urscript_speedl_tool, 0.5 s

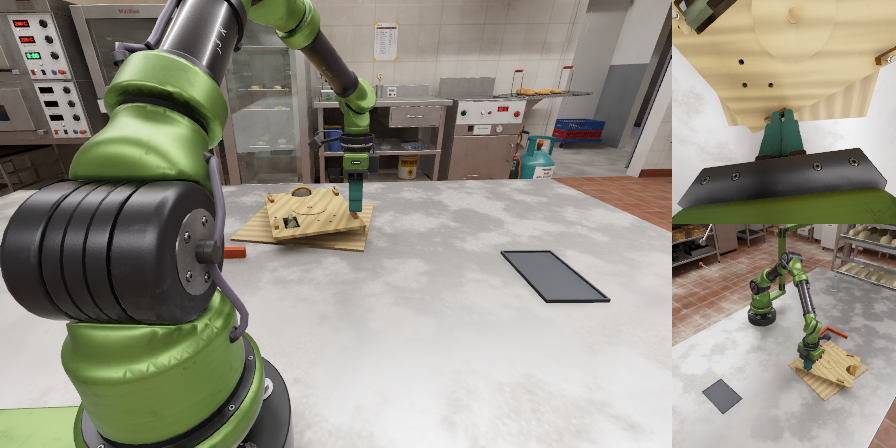R 40 256 641, 0 100 0, 8 0 100, 5. Camera 314, -1 43 90, 100 1 0

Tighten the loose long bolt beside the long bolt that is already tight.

speedl(in_tool([0.000, -0.001, -0.001, 0.00, 0.00, 0.11]), a=5)
rq_move(225)
